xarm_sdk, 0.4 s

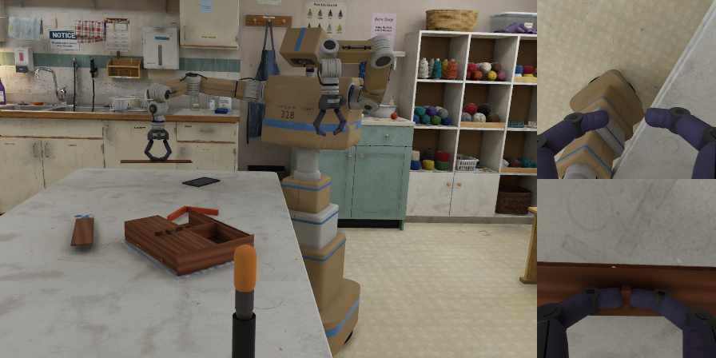R 386 -561 90, 0 0 -100, -73 69 0, 2, tips 0 -10 130, 0 9 130. L 415 245 281, -2 5 -100, 84 -53 -4, 32, tips 0 25 131, 0 -24 131. Base. Camera 2020 813 506, -87 -44 -23, -46 89 3
right.set_servo_cartesian([385.7, -561.2, 90.4, -179.9, -0.1, -133.3])
right.set_gripper_position(15)
right.move_thumb(0.0, -10.2, 129.6)
right.move_index(0.0, 8.7, 130.4)
left.set_servo_cartesian([414.8, 245.2, 280.5, -177.7, -1.9, 57.6])
left.set_gripper_position(217)
left.move_thumb(0.0, 25.0, 130.6)
left.move_index(0.0, -23.8, 130.7)
base.move(0.0, 0.0, 0.0)

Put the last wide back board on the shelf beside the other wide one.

right.set_servo_cartesian([377.4, -494.8, 135.0, -180.4, 0.2, -153.0])
right.set_gripper_position(0)
right.move_thumb(0.0, 5.6, 118.3)
right.move_index(0.0, -16.2, 111.0)
left.set_servo_cartesian([414.6, 244.7, 281.7, -178.0, -1.9, 57.5])
left.set_gripper_position(221)
left.move_index(0.0, -24.0, 130.9)
